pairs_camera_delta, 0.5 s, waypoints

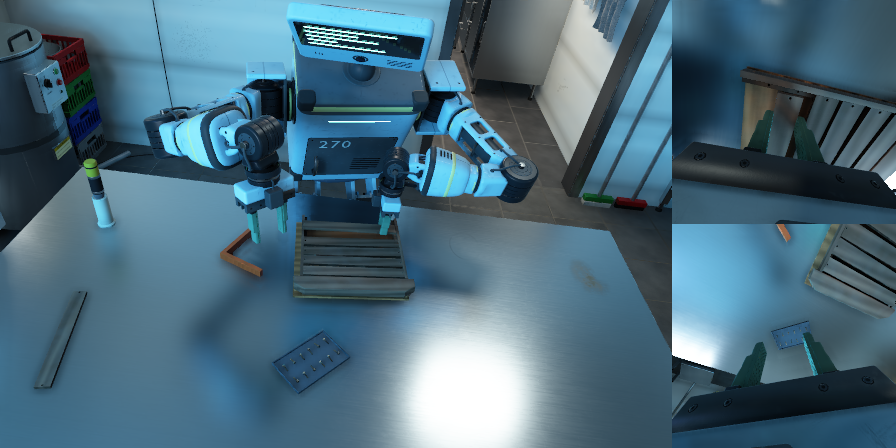R -139 15 1035, 1 84 54, 80 -33 51, 52. L 134 6 1416, -11 78 62, 3 63 -78, 30. Base. Camera 937, 7 -78 -63

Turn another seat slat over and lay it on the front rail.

R: position x=+0 y=+0 z=+0 | L: position x=+4 y=+8 z=+8 rotation rx=+0.0 ry=+0.0 rz=+0.1 grip=-15 | base forward=+0 left=+0 turn_left=+0.0
